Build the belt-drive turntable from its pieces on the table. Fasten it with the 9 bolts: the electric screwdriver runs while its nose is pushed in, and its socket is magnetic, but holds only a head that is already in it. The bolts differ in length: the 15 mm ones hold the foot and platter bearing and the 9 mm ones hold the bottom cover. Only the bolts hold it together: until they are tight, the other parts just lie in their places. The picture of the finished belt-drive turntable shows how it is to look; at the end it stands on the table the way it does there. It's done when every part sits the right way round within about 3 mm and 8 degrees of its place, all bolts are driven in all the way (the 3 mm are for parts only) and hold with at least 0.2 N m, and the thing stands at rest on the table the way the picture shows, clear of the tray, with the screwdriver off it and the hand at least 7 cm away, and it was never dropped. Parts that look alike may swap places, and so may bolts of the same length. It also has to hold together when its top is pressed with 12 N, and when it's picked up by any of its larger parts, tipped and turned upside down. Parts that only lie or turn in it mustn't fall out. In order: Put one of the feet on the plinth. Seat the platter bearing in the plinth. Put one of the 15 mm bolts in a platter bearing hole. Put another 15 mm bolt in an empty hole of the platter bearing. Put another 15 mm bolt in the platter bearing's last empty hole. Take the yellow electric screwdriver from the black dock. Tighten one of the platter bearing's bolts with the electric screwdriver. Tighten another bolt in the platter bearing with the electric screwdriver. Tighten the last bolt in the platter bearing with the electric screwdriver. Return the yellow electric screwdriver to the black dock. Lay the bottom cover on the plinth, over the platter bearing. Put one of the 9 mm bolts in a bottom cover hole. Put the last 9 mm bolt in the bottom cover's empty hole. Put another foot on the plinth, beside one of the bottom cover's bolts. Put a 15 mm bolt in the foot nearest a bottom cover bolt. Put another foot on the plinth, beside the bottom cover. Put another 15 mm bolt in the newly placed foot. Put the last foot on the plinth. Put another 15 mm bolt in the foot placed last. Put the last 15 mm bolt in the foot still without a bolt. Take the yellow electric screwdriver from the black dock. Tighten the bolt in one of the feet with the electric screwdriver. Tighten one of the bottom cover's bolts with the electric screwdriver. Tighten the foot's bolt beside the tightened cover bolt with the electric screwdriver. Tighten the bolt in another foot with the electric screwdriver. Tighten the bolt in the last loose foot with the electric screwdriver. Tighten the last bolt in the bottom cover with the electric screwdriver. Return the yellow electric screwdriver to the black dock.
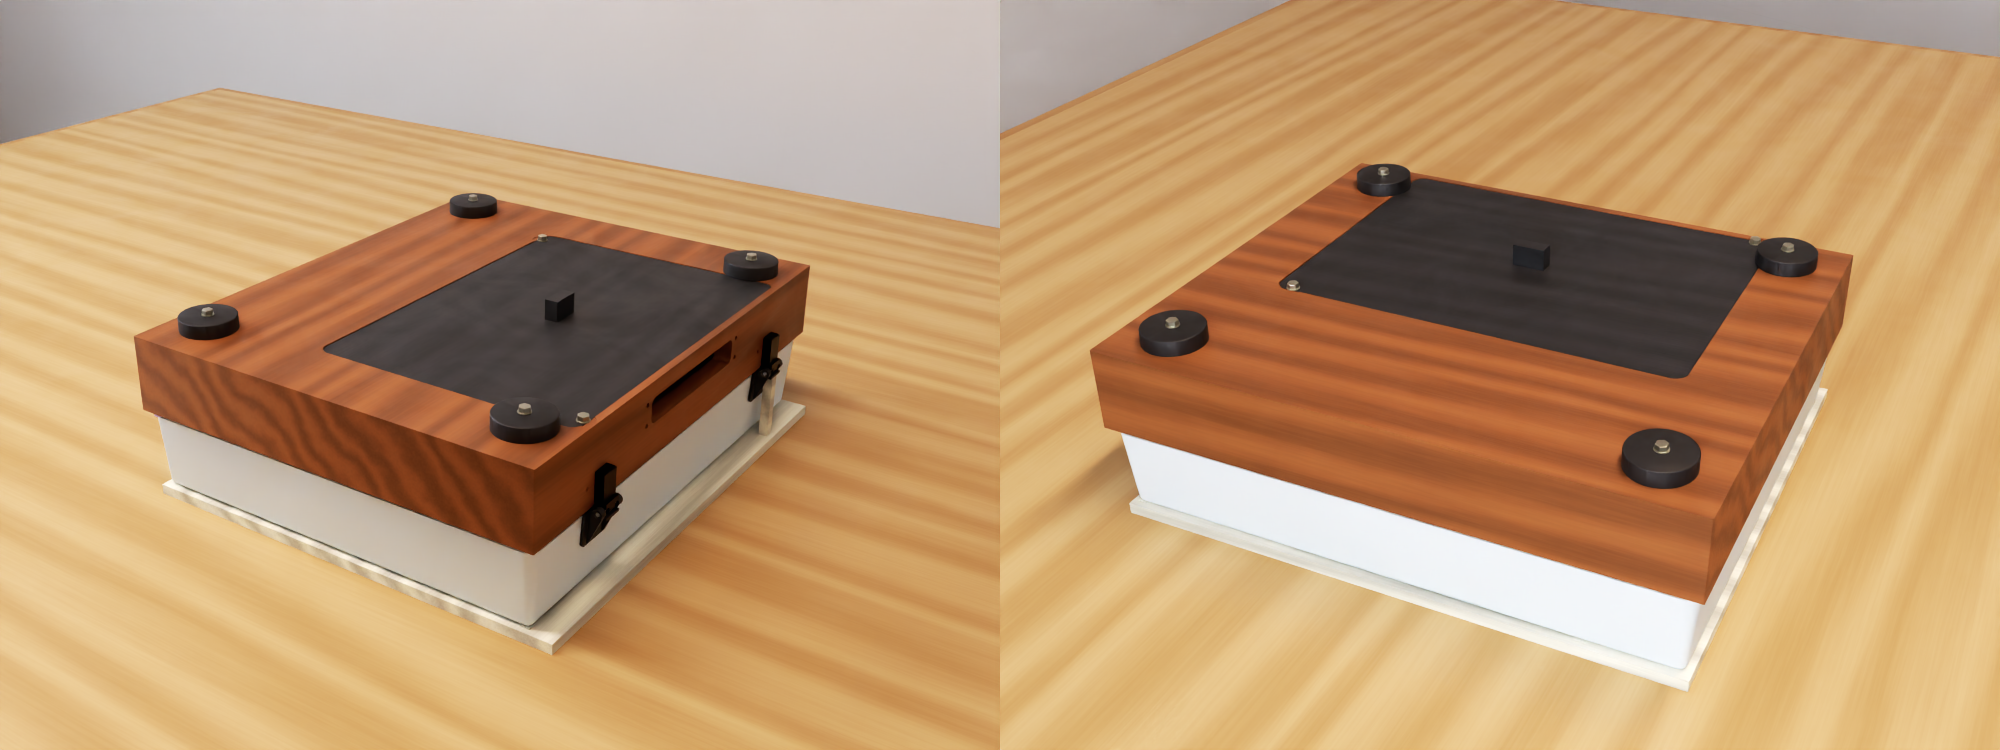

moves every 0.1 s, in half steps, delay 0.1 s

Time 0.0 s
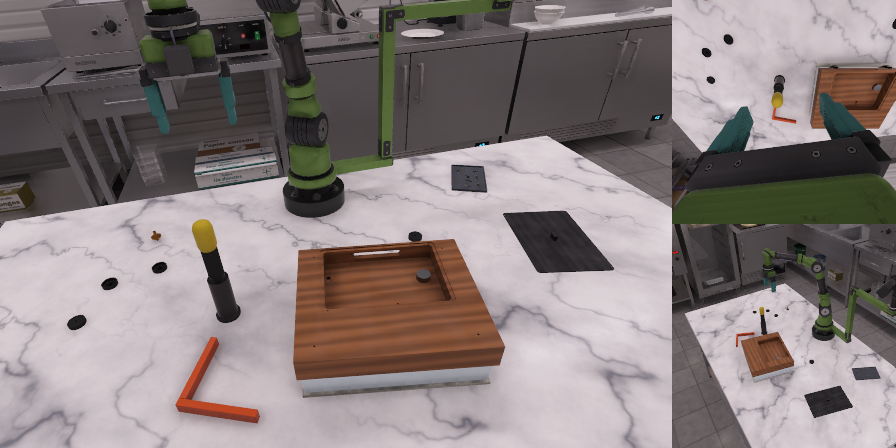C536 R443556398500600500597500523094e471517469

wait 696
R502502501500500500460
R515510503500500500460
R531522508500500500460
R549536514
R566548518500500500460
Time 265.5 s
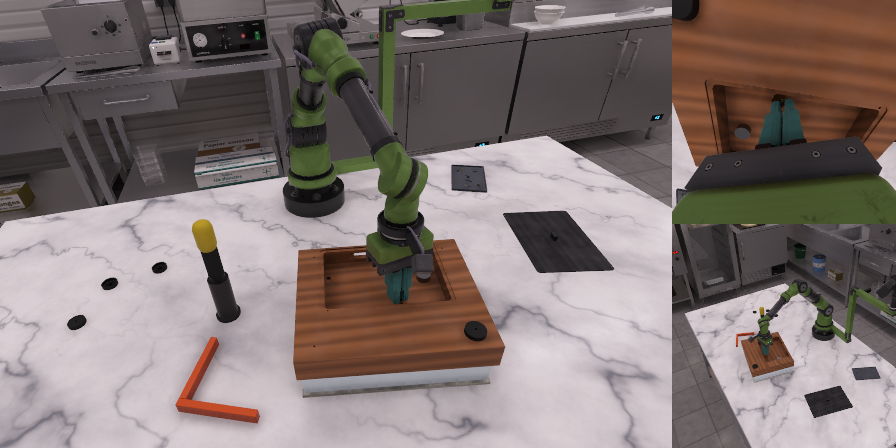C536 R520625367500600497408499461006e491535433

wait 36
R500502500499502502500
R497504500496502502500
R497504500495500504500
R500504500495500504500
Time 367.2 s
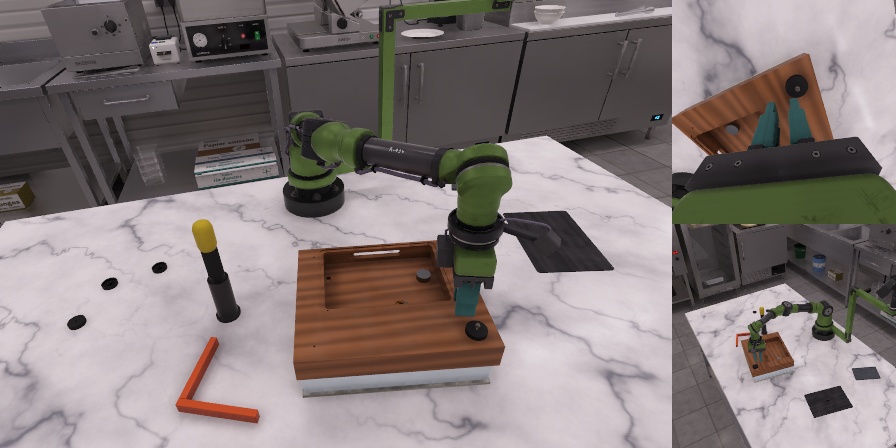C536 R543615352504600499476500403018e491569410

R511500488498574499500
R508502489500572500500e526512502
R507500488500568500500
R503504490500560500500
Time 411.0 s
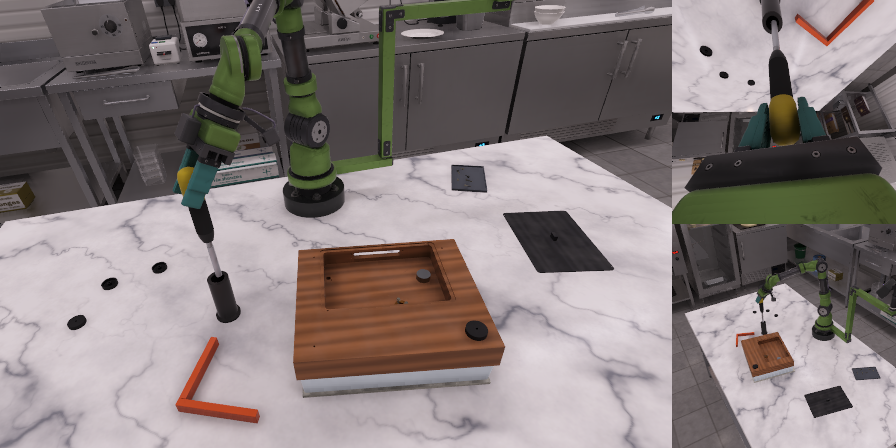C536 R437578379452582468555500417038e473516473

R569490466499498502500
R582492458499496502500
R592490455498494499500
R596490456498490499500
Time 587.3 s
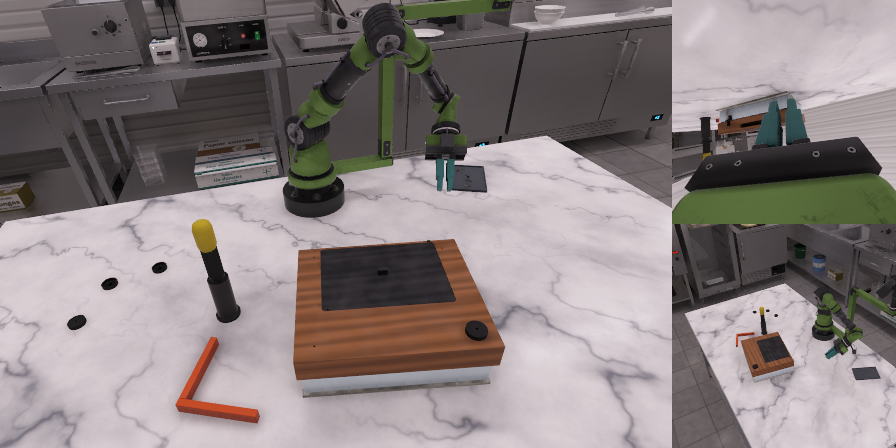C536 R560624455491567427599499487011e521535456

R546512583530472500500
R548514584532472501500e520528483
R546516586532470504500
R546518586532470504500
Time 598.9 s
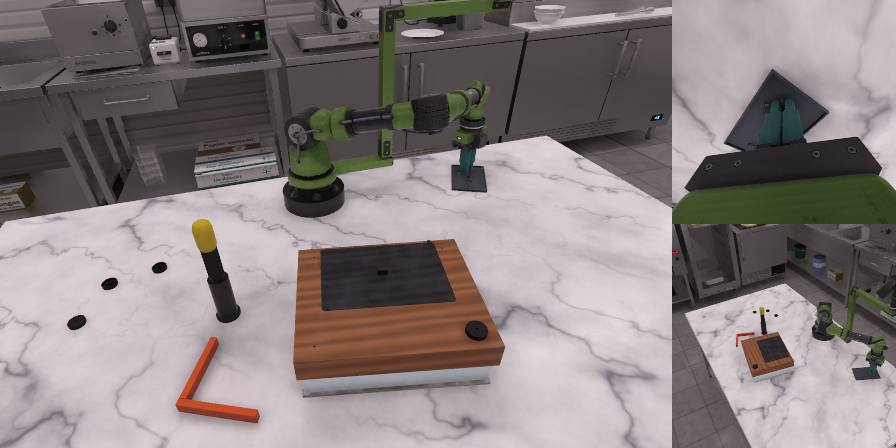C536 R590645515501600498583500556006e546575452

R484462444483518490500
R476466424478522489500e461442472
R471472410478524489500
R470478402479524492500
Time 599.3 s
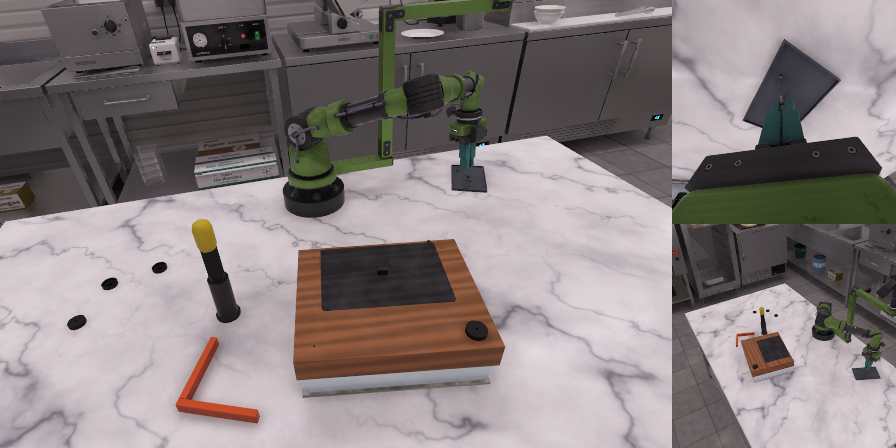C536 R588638507507599489587500549006e540564449

R470482402479524492500e452454470
R471482400478522494500
R471482397478522494500
R474484397479522495500e454468479
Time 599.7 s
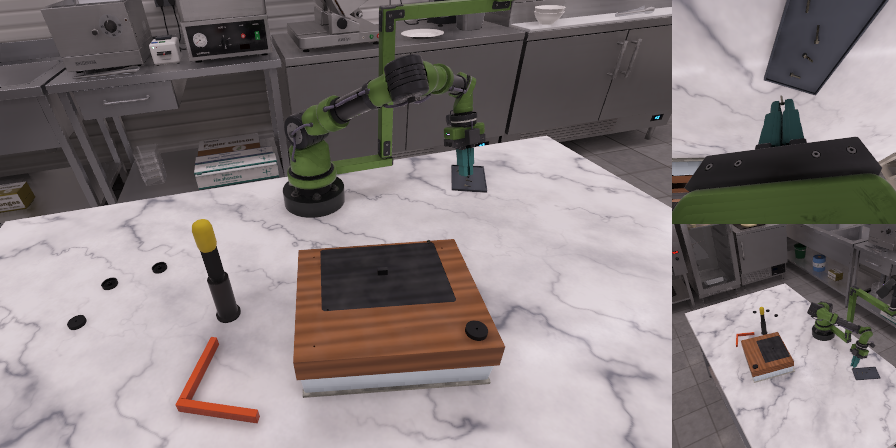C536 R581633484510595470595499531006e530553442

R476486396478520496500
R478484398478520496500
R480480399477522498500e463476490
R483480401478522499500
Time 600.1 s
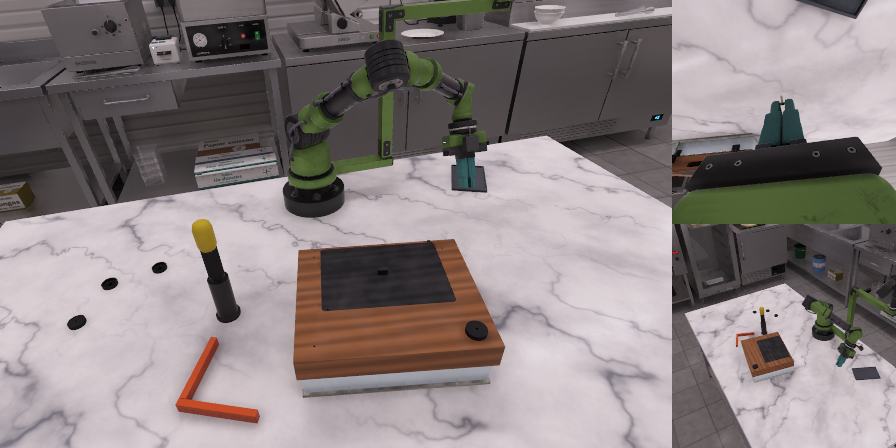C536 R575629462508589454599499516006e520546438

R485482402478522499500
R484480399477522498500e478488494
R484480397477522501500
R481480397477520501500
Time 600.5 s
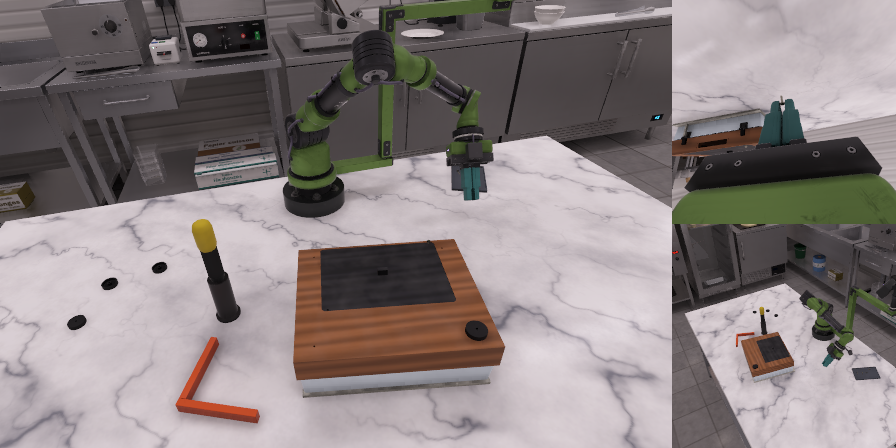C536 R572625440500580440600500500006e514543437

R480478399478520504500e488496493
R481480400478520504500
R483480401478522504500
R481478400478520504500e498510489
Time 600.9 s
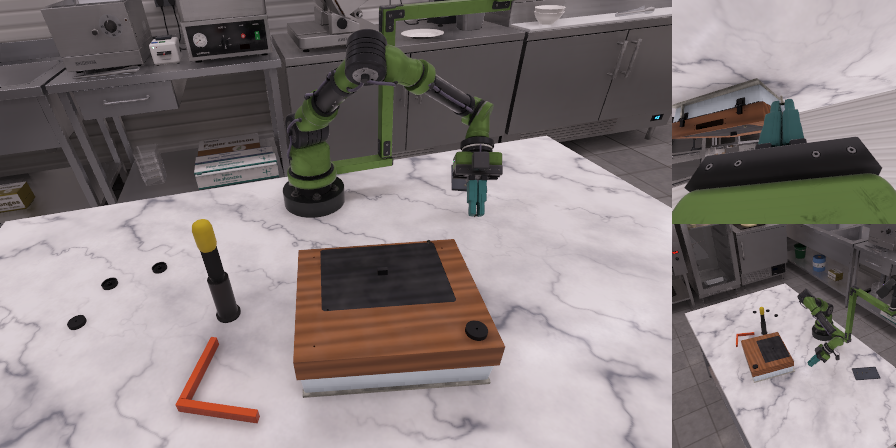C536 R568621421490571430599500486006e511542435

R480478399479520505500
R478480398479520505500
R477478399478520506500e505520484
R473480398480520507500
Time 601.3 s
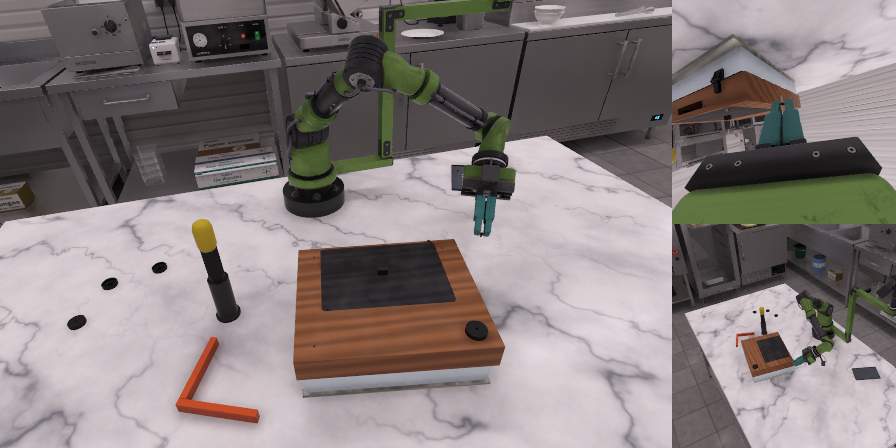C536 R564617399477559423596500471006e511545433

R469482400481520509500
R469482403480520510500
R471484404480520510500e513540479
R469486403480520510500
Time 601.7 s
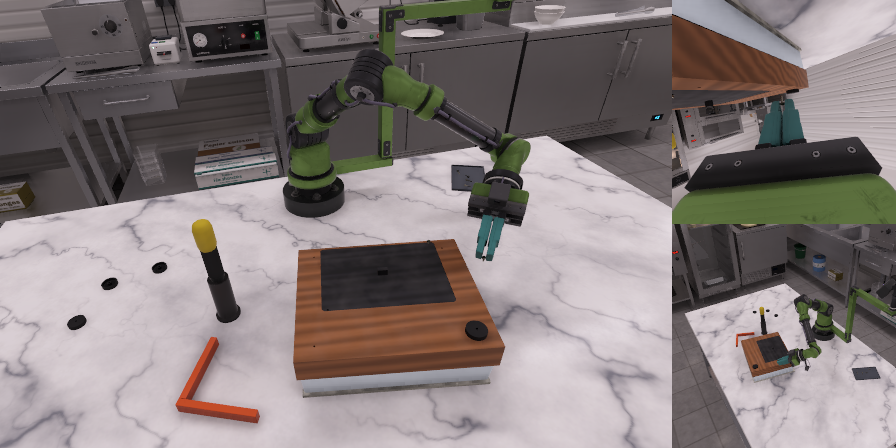C536 R558613378461545420590500457006e513550429

R465488403480520510500
R465490408482516511500
R468496415485512511500
R475506435490506507500
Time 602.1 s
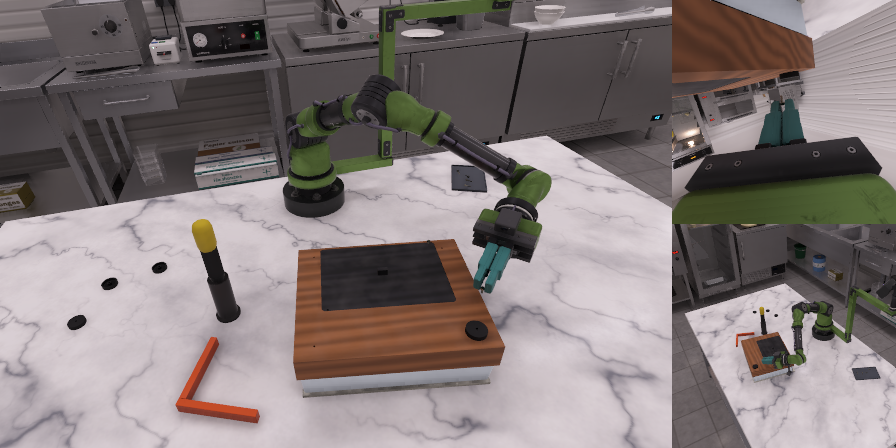C536 R550610357446530422582500443006e516560424

R485516459492502504500e497534483
R494522481
R500522493500498500500
R503512500
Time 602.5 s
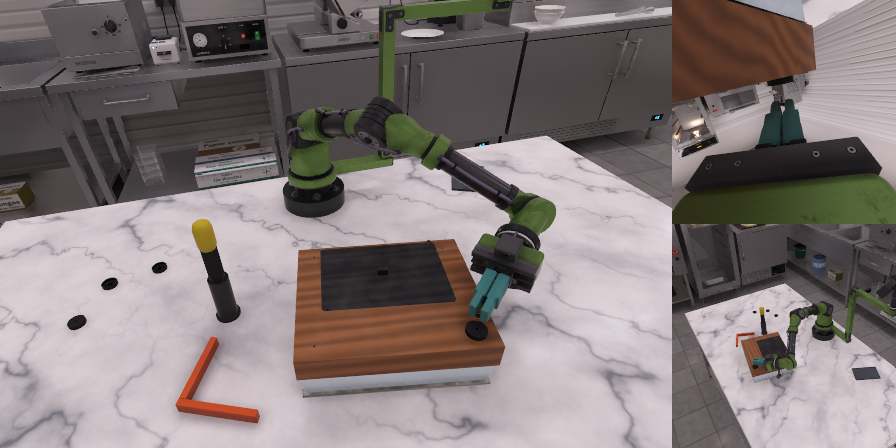C536 R546612345441521422579500439006e516568421

hold
hold
hold
hold
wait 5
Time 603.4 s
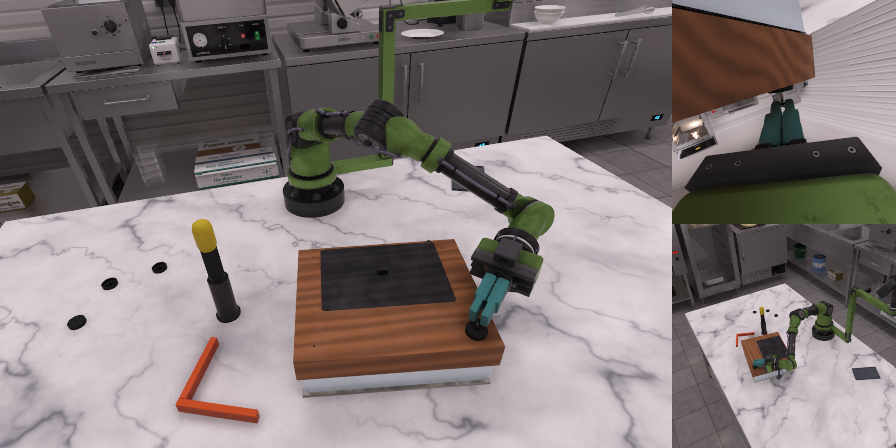C536 R546614345441522422580500440006e516569421

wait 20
R500502500
R500506500502500504500
R501508498
R501506498500500503500
R500504500
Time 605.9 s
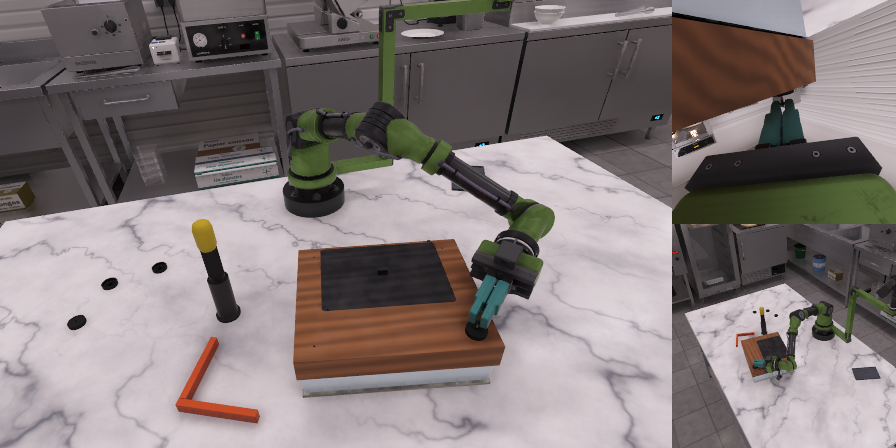C536 R546615345441522422580502440006e517570421

R500506500
hold
R500504500
hold
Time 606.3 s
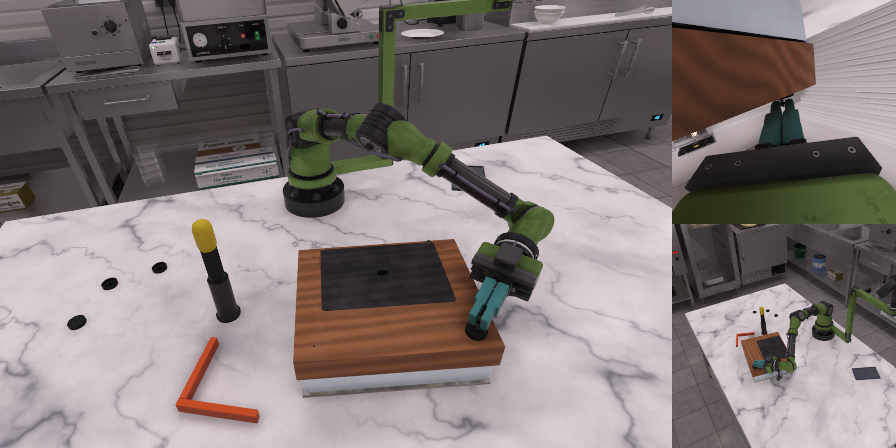C536 R546616345441521422580502440006e517570421

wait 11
R500502500
R500504500500500500512
hold
hold
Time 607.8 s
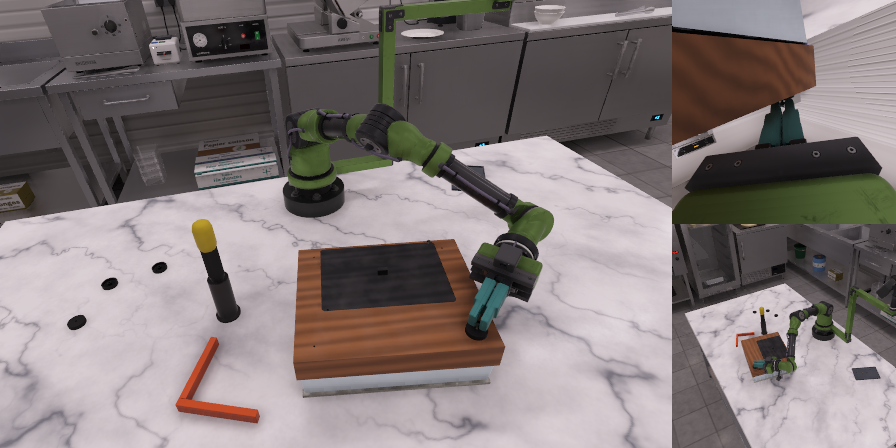C536 R546616345441521422580502440006e517571421

hold
hold
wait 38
R499492502504502498500
R500484503506504495500
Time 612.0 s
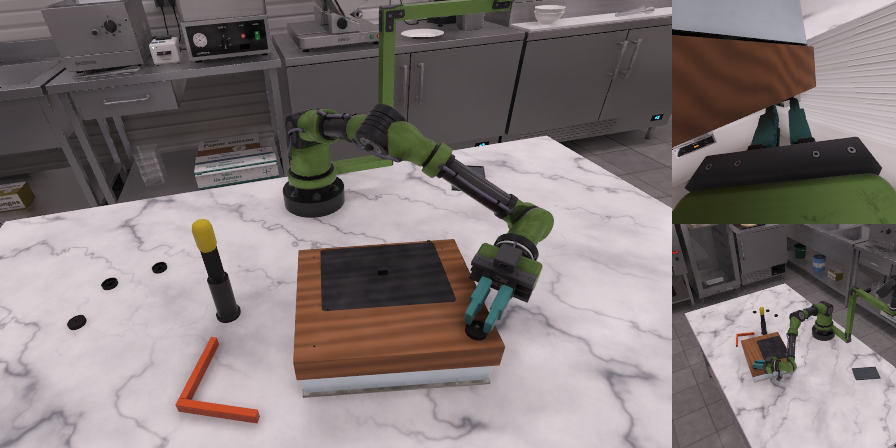C536 R546616345441521422580502440018e517571421

R502484504512510487500
R501490508515514479500
R500492510517516473500
R500494507517518470500
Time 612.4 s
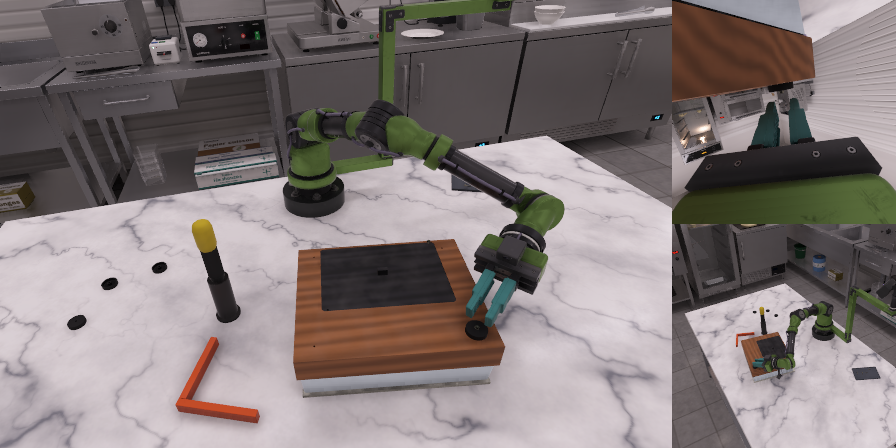C536 R546614346439533428576500435018e517569421

R498496506515520466500
R496498505511522464500
R495498504505526462500
R496498502501530461500
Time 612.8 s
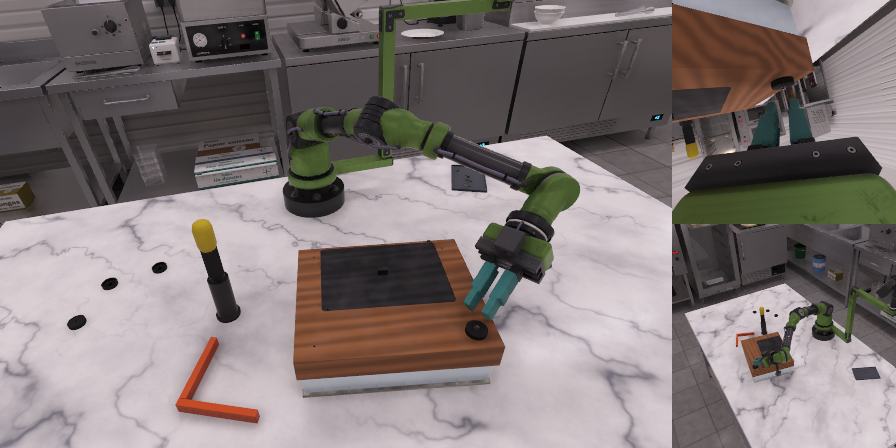C536 R546613347440555442565490424018e515567421

R499498502497532460500
R499500502495536459500
R500502500491540459500
R500502500487544461500
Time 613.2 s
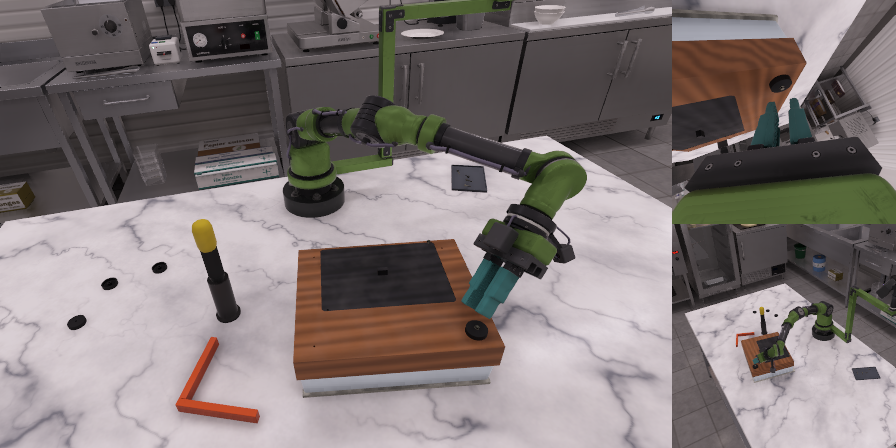C536 R545612348446571454540473412018e515567421

R501504498485546462500
R504506498487548463500
R506508499487548463500
R504508501489548465500
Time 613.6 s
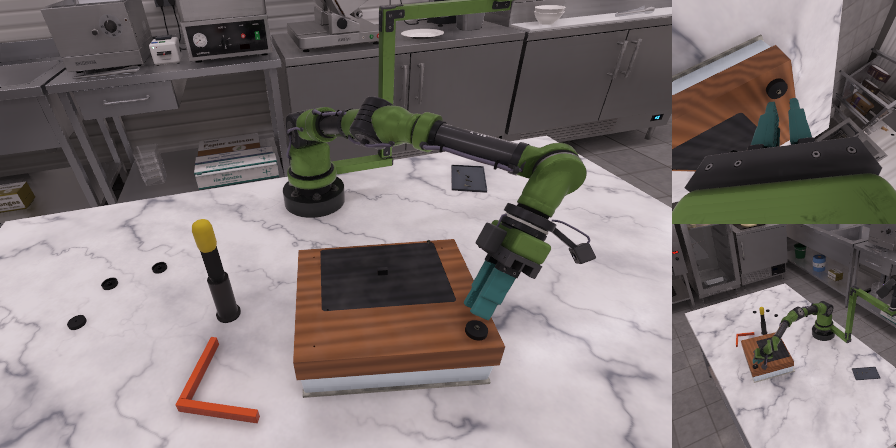C536 R546613347455581464499459409018e515567420

R503508500490550466500
R503510500493550465500e487512488
R504508501495548466500
R503506500498546466500e478508486
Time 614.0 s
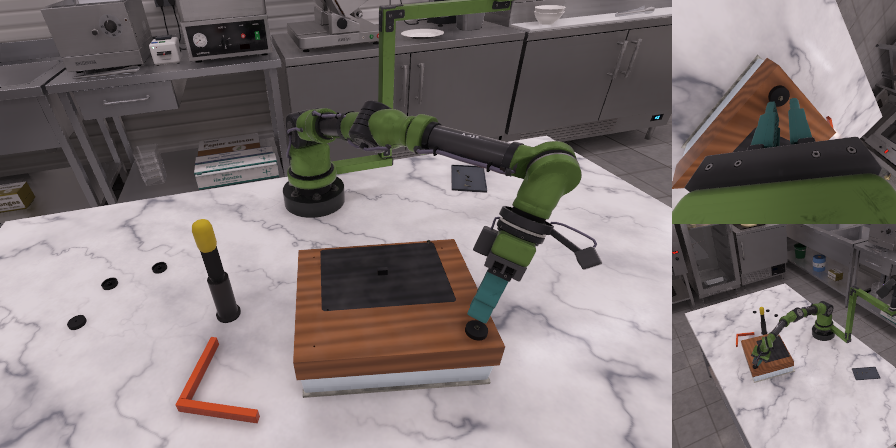C536 R547615347465590473456459420018e513569419

R502508501503542465500
R497506500509538467500e467508481
R497502500511532468500
R494504501512528469500e460510481
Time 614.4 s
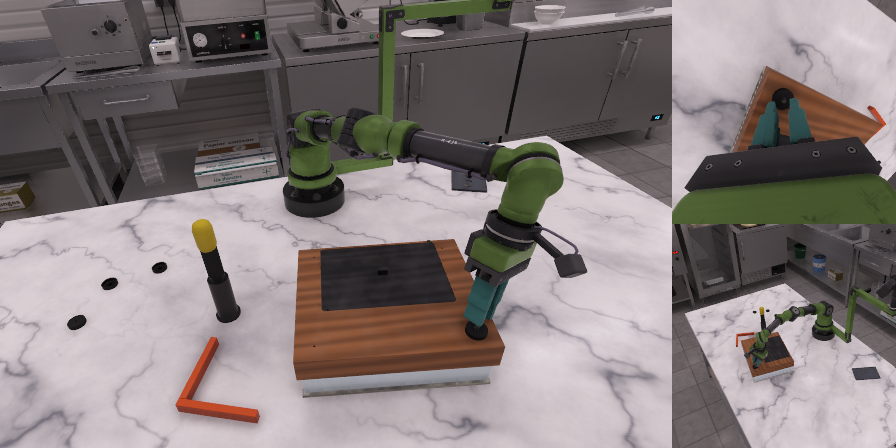C536 R547616348481597483425475439018e507570416

R495502504513520472500
R496502502511514478500
R497504500508508486500
R497510500
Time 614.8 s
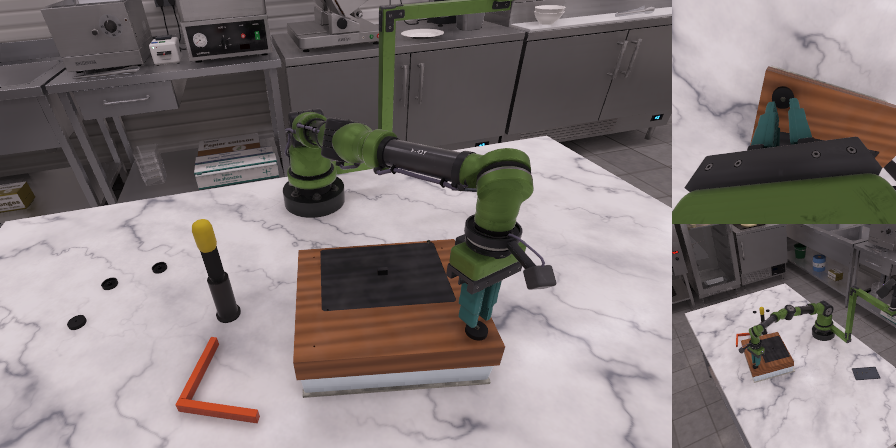C536 R546617348498600493414494450018e499571412

hold
R500504500
hold
hold
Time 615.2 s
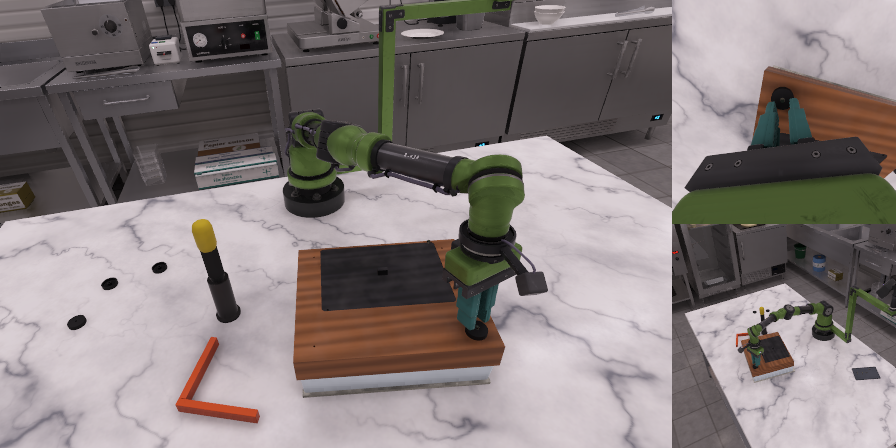C536 R546618348502600495412499452018e498572411

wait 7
R500500500501500498500
hold
R500500500
hold
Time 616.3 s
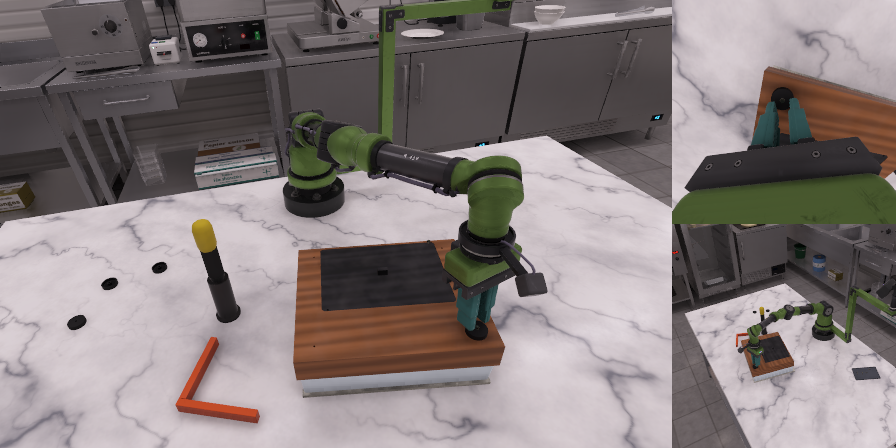C536 R546618348502600495412500452018e498572411

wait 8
R500502500
R500506500
R499508502
R499508502
R500508500
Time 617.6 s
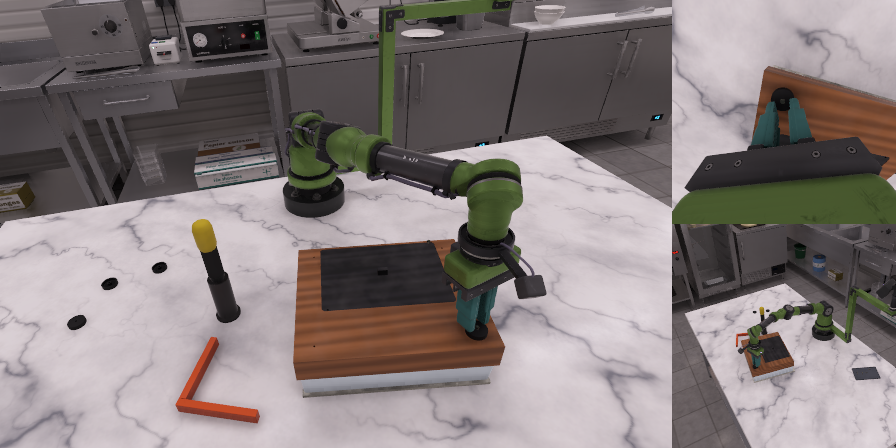C536 R546619348502600496412500452018e497572411

hold
hold
R500500500500500500493
hold
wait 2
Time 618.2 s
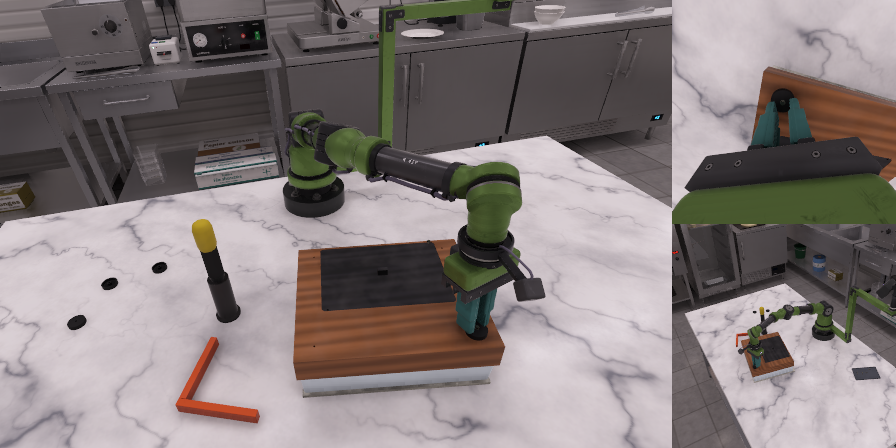C536 R546620348502600496412500452018e497572411

hold
R498500499500500500496
hold
R500500500500500500497
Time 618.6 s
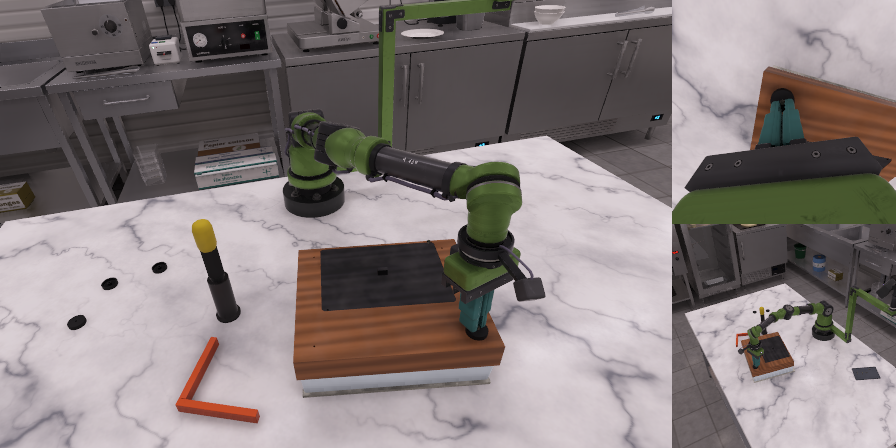C536 R546620348502600496412500452006e497572411

hold
hold
hold
hold
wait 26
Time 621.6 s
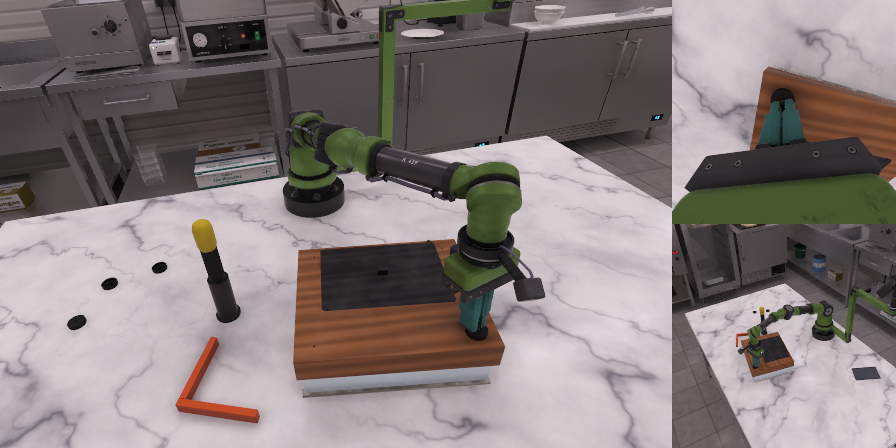C536 R546620348502600496412500452006e497572411

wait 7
R500498500
R500490500
R499480502500502500500
R494478501500510500500
R488482503500522500500e487496498
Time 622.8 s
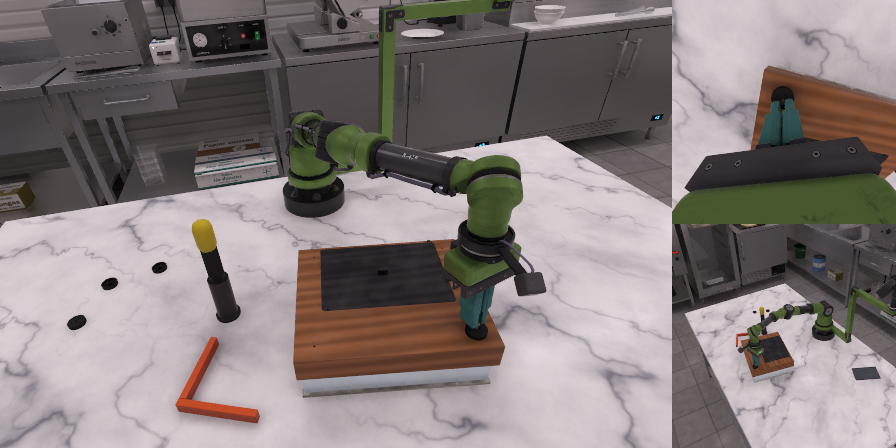C536 R545617348502600496412500453006e497571411

R470486508502538501500
R452488515502554501500e434480492
R437488519502564501500
R430488521503568500500
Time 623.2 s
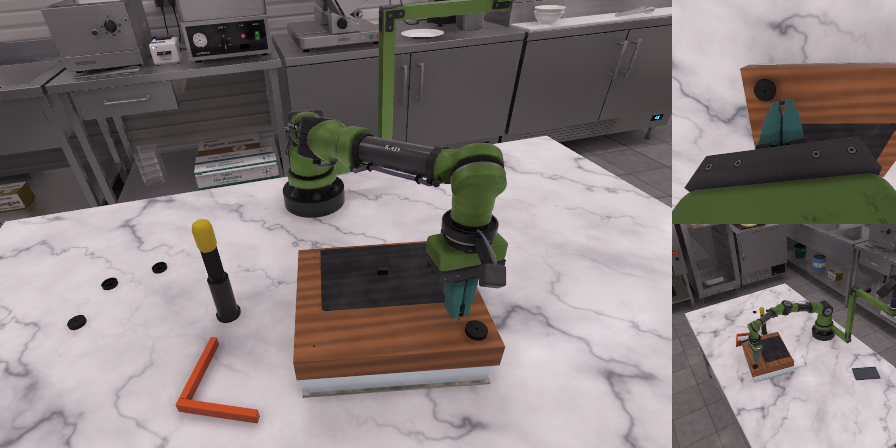C536 R538615350500600496401500483006e489569411

R426492520503570500500
R425496517503572500500
R427502511503572500500
R428506507503572500500e448476517
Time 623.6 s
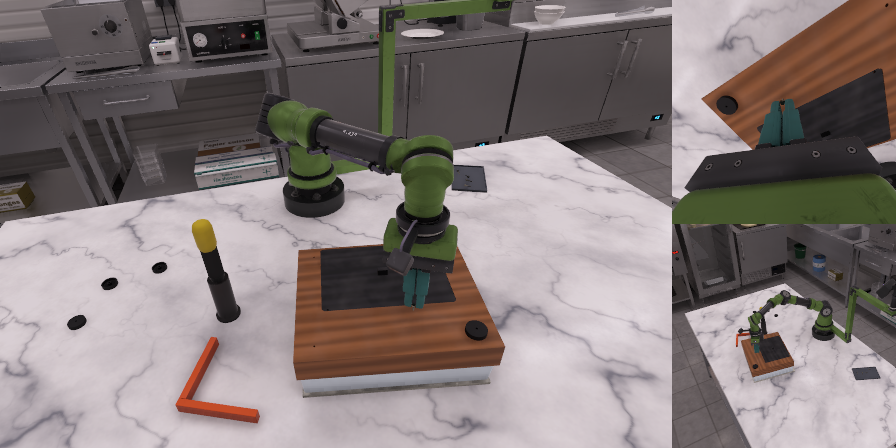C536 R522613354499600497406500534006e473560413

R429508505503572500500
R432508505503570500500e451486516
R434508509501570498500e451490516
R436508513501570498500
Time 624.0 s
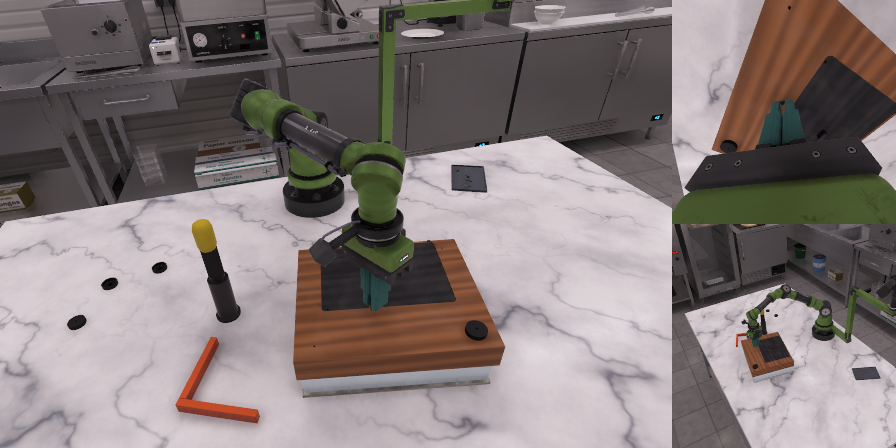C536 R509615355499600499431500572006e462555417

R439504515501570498500
R444504516501566498500e467474528
R458506514500556500500
R473508510500542500500
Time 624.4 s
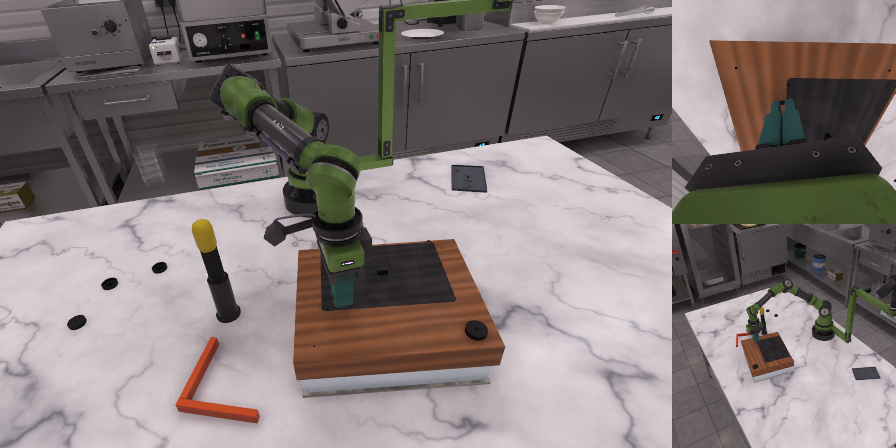C536 R495616359500600500480500598006e454550422

R486512505502522501500
R496516502
R502512501500500500500
R500504500500500500500
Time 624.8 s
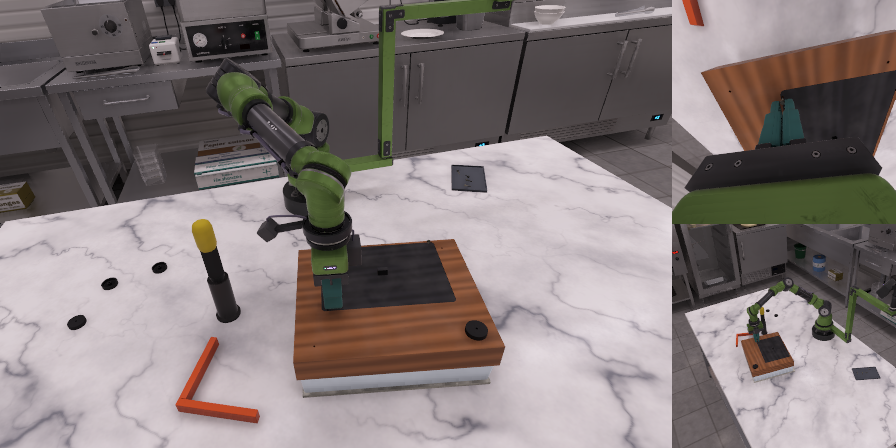C536 R493618359500600500495500600006e452549424

hold
R500500500
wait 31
R500502500496500502500
R500502500494500505500
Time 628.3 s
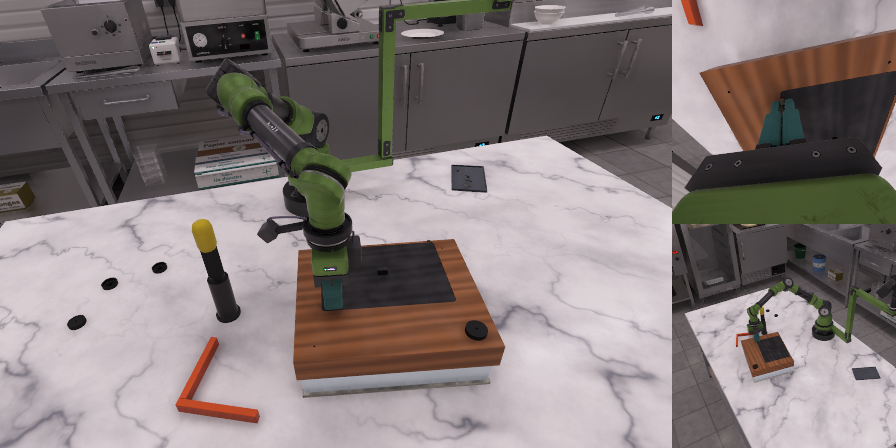C536 R493619360500600500495500600006e452549424

R500504500492500507500
R502504501494500505500
R500502500494500505500
R500502500496500505500
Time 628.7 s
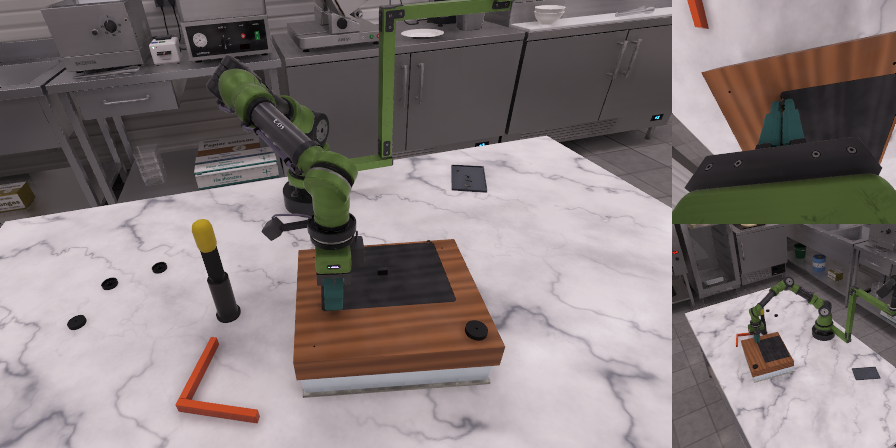C536 R493620360496600496495504600006e453547425

R500504500498500503500
R500506500
R498506499
R500506500
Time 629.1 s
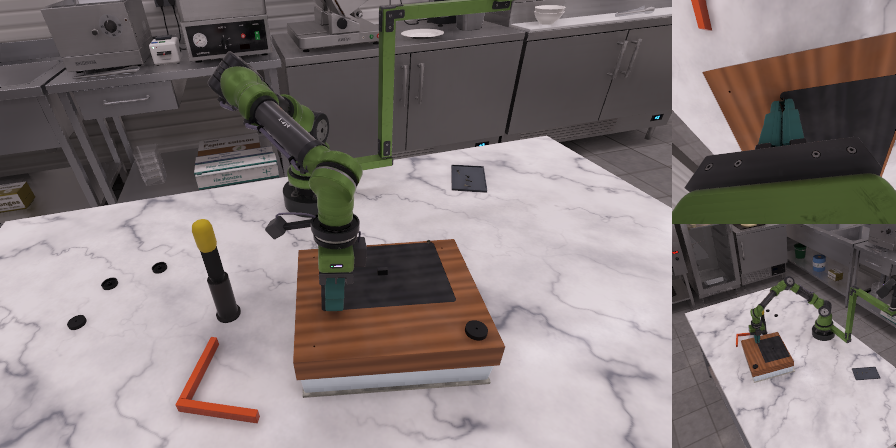C536 R493620360493600493495506600006e453546425

hold
hold
hold
hold
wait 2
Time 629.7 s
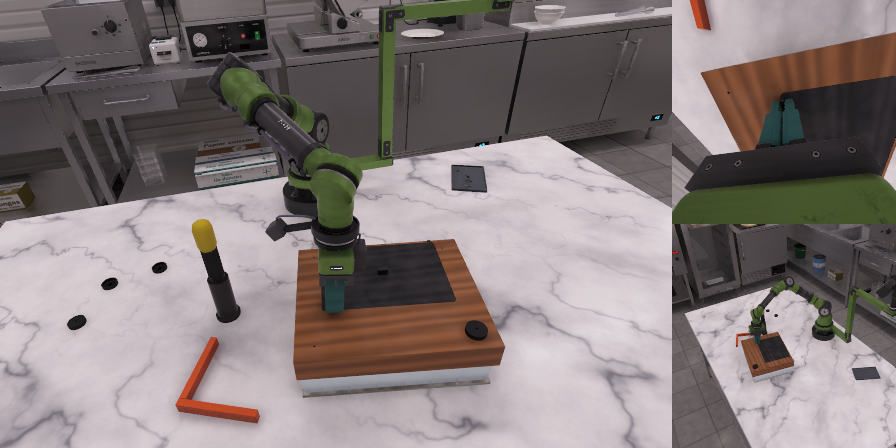C536 R493621360493600494495506600006e453547425

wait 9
R500502500
R500504500
R500506500
hold
hold
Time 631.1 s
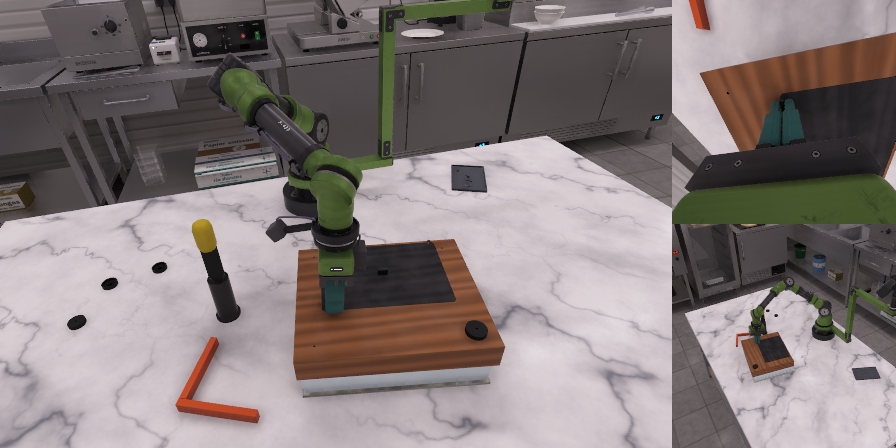C536 R493622360493600494495506600006e453547425

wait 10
R500500500500500500507
hold
hold
hold
hold
hold
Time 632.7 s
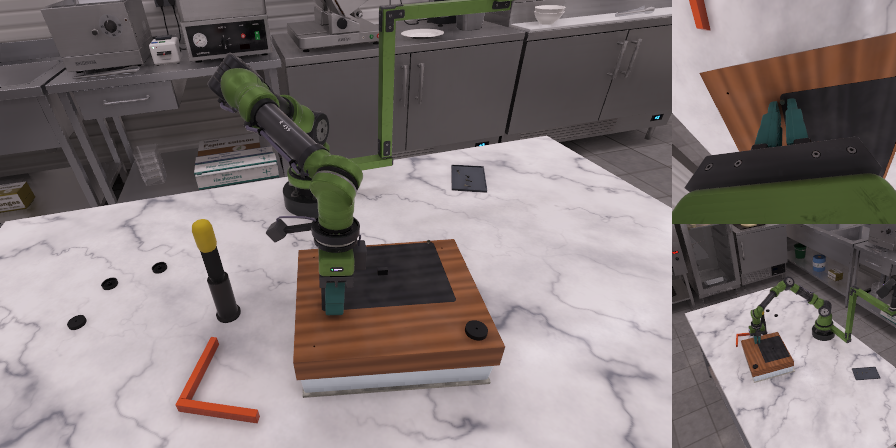C536 R493622360493600494495506600013e453547425

hold
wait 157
R500494500500500500533e496502499
R498478499
R490462490496504502500
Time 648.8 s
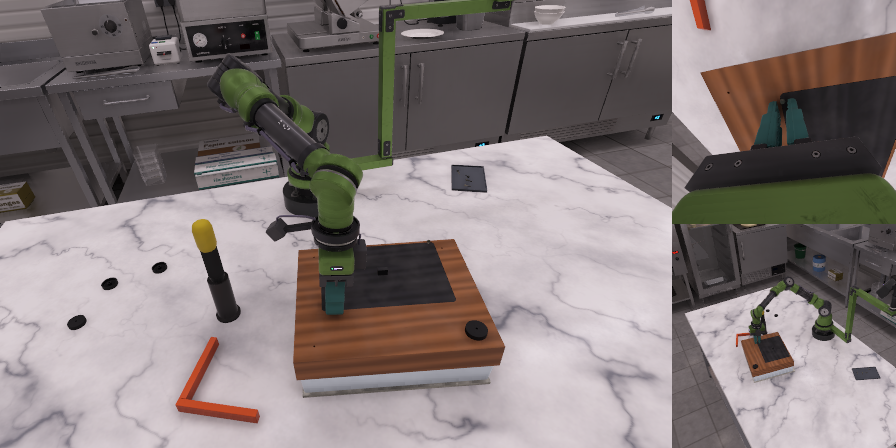C536 R493621360493600494495506600013e453547425

R476452475488508506500
R458456459480512510500
R441466445473516513500e496488512
R430472437468518514500
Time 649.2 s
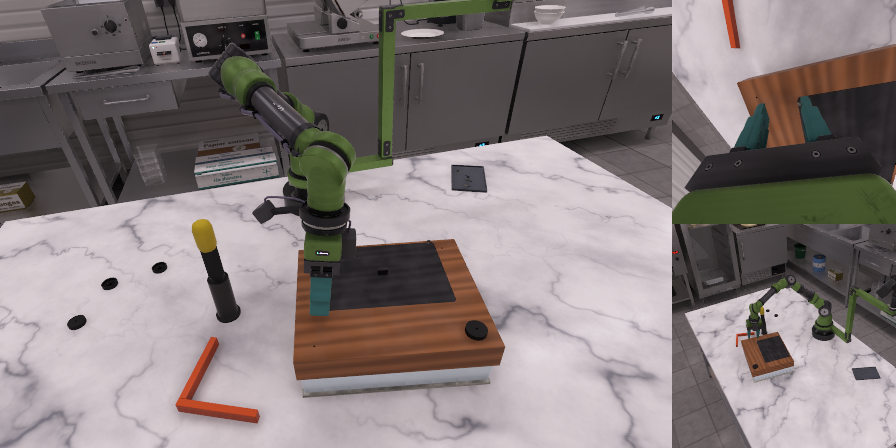C536 R488613355489598486499514599046e454543428

R424476437465516517500
R421478442466512520500e490494510
R418478446467508521500
R416478452468504521500
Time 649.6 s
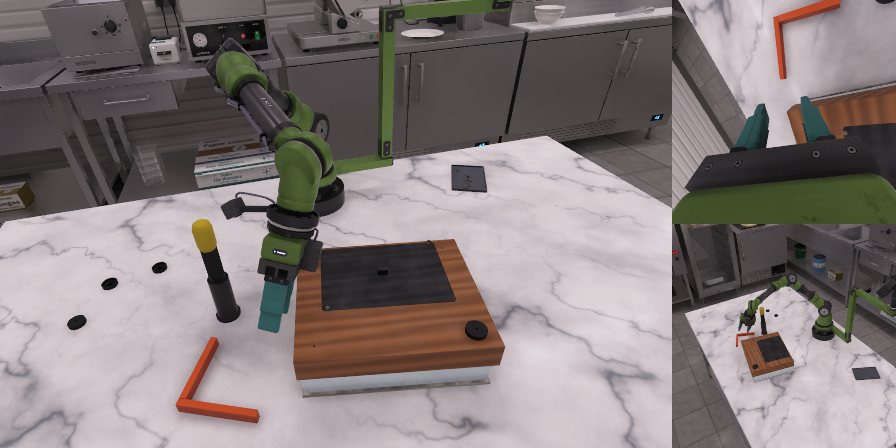C536 R472607342474590466507537593046e452542430

R412474458469500522500
R410472464472496524500e480490520
R408470473474492528500
R405470485478488531500
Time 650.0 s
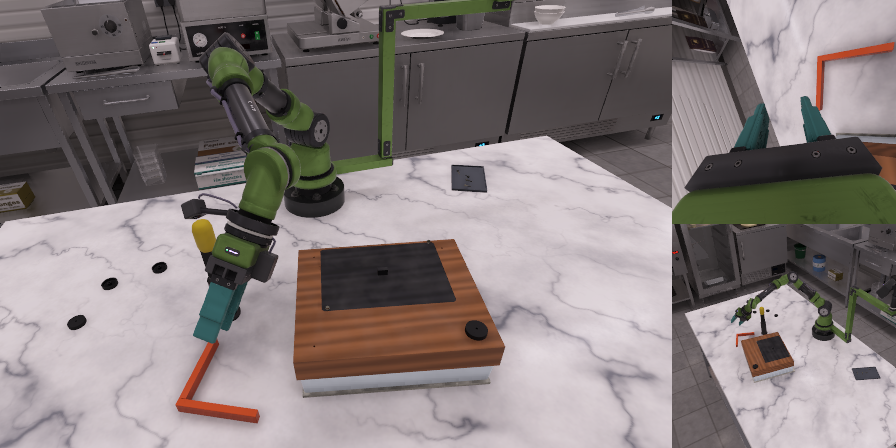C536 R451601332459573446498559581046e449540433

R402472498482484531500e495468541
R402476513489480532500e511458545
R404482529498476533500e520456547
R408492545506474532500e522460548
